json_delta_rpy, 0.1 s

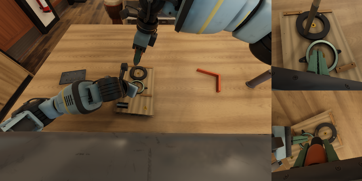R 546 -5 187, 5 19 -98, 97 -26 0, 37. L 485 17 49, 58 -34 -74, -50 -87 1, 2. Base. Camera 201 1 472, 51 1 -86, 1 -100 0

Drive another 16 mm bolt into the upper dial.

{"right": {"position": {"x": 0.4, "y": 0.6, "z": 0.0}, "rotation": {"roll": -0.5, "pitch": 0.1, "yaw": 0.0}, "grip": 0.00}, "left": {"grip": 0.00}}
